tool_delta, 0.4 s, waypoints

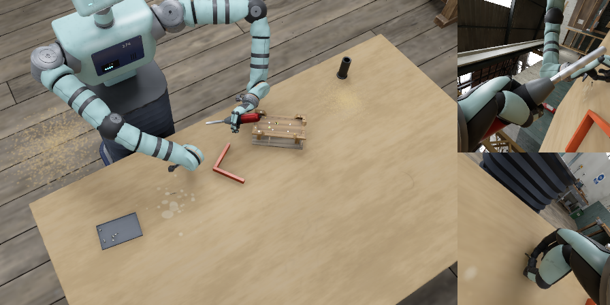R -163 1497 871, 0 100 1, -20 -1 98, 0, tips 15 33 89, 16 46 89, 5 37 54. L 23 1363 922, -21 59 -78, 46 76 46, 0, tips 13 -34 102, 18 -39 103, 5 -34 100. Base. Camera 1492, 0 86 52, 100 0 0

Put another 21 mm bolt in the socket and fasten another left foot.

R500499497500500500500t500501501i500498500m500500502 L499500500499500500500t494480490i497519488m500502498 B500500500
